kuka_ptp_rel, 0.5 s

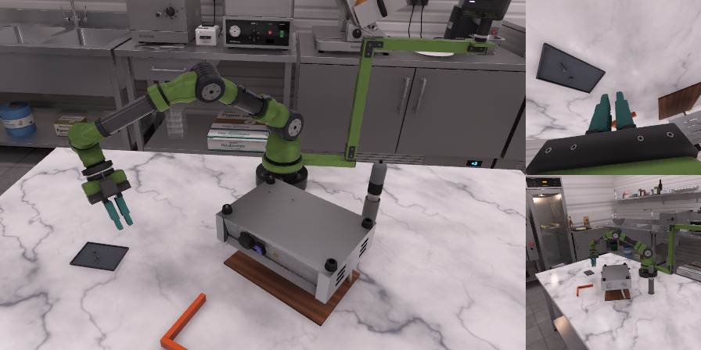R joints 45 52 -24 67 -106 -98 94, 345 -381 87, 27 37 -89, -66 75 11, 13. Camera 1017 -8 666, -85 -4 -53, -6 100 2

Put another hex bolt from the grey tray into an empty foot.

PTP_REL {A1 1.71, A2 13.07, A3 -2.77, A4 -18.77, A5 -0.74, A6 5.20, A7 4.45}
